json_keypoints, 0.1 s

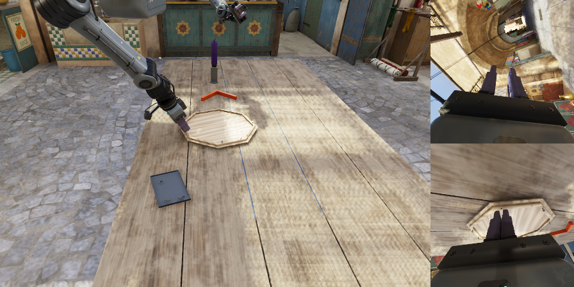R 272 -328 56, 33 31 -89, -63 77 3, 6. L 426 166 411, 20 -96 21, 61 -5 -79, 27. Base. Camera 537 -1257 595, -13 83 -54, 99 16 1
{"right": {"points": [232.2, -365.2, 163.0, 279.9, -338.4, 55.5, 263.4, -318.1, 56.4]}, "left": {"points": [402.3, 280.8, 385.9, 440.3, 164.8, 392.6, 411.7, 166.9, 429.3]}, "base": [0.0, 0.0, 0.000]}

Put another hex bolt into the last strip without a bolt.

{"right": {"points": [232.2, -365.3, 157.0, 278.0, -336.1, 49.5, 265.3, -320.5, 50.2]}, "left": {"points": [402.2, 280.8, 385.9, 440.2, 164.8, 392.6, 411.6, 166.9, 429.3]}}
